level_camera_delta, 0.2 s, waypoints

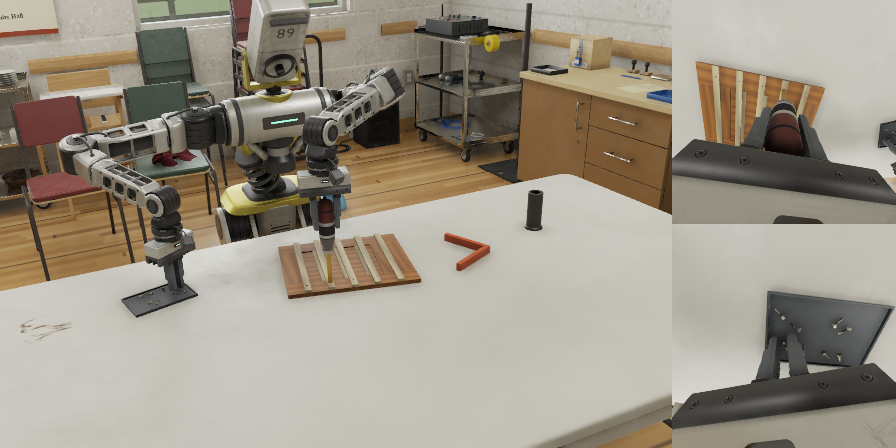R -413 719 1363, 0 100 0, -56 0 -83, 12. L -50 569 1333, 1 100 0, -99 0 -14, 36. Base. Camera 734, -2 39 92, 100 5 0

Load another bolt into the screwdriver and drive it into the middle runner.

R496500502 L500505500500500501464 B500500500
